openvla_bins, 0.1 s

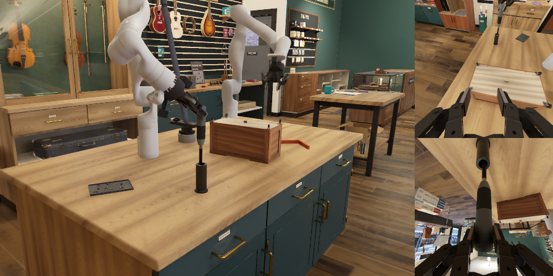R -30 -91 1088, 65 54 53, -51 -22 84, 31. L 315 -251 1583, -29 79 -54, -93 -9 36, 48. Camera 464, 1 -97 -24

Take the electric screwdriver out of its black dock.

128 115 126 128 128 128 0 116 125 115 128 137 129 156
